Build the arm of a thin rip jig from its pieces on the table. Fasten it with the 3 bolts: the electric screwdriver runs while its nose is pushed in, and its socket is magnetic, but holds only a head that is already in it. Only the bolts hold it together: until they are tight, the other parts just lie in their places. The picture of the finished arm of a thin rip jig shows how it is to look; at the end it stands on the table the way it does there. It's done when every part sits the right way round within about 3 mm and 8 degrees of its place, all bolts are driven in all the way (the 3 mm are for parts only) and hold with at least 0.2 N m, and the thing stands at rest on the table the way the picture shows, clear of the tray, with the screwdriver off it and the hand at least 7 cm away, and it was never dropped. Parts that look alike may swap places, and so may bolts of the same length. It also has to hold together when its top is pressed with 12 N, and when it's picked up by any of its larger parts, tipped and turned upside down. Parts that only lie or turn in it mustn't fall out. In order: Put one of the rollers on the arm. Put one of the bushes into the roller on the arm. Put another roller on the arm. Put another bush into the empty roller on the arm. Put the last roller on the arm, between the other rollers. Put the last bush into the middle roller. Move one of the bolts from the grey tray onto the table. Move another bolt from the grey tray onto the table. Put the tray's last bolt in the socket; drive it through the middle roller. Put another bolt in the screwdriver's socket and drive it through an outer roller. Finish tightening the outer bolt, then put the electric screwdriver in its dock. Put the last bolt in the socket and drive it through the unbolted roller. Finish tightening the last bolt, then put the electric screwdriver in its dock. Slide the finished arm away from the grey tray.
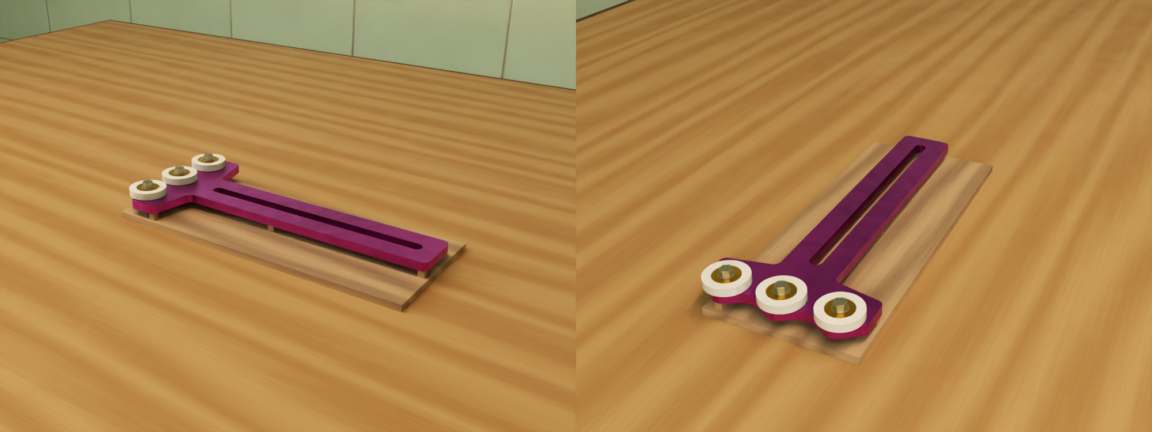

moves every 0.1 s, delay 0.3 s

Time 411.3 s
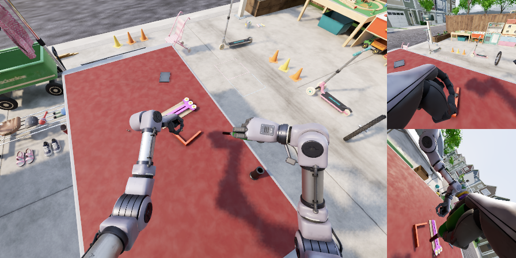C558 R544633327466581549407463498023t516526624i522565625m505564625r488543556l472540551e586643237 L486672355552583478470494405000t515461608i521449609m505455563r488458556l472459551e456631262 E500558

R482513508510485501500 L508503504
R482514508511485500500 L504502502500499499500
R483514509510486500500
R484514508509488500500 L499500501
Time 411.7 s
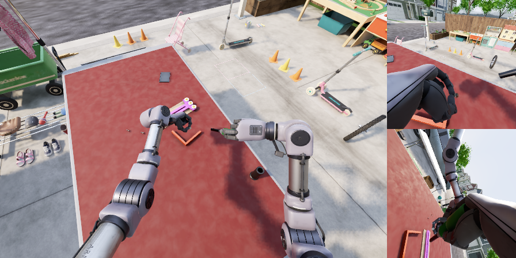C558 R535638331454572552411464470023t516526624i522565625m505564625r488543556l472540551e578643243 L495674360558577474469491405000t515461608i521449609m505455563r488458556l472459551e458622269 E500558

R486512507508489500500
R490510505506491500500
R492507505505493500500
R494506503504495500500
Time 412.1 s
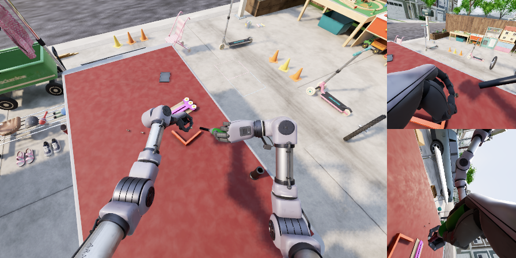C558 R526644335442563551421470447023t516526624i522565625m505564625r488543556l472540551e570641249 L496675360558577474470491405000t515461608i521449609m505455563r488458556l472459551e458621270 E500558

R496503502502497500500
R498501501501498500500
Rt502530489
hold
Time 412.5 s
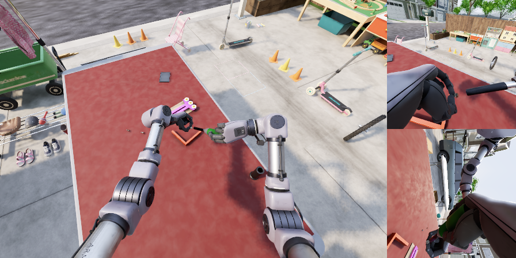C558 R522648337436559549427475436023t516526624i522565625m505564625r488543556l472540551e566639253 L496675360558577474470491405000t515461608i521449609m505455563r488458556l472459551e458621270 E500558

hold
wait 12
B506498503
B516495507
R501498503 B527492511
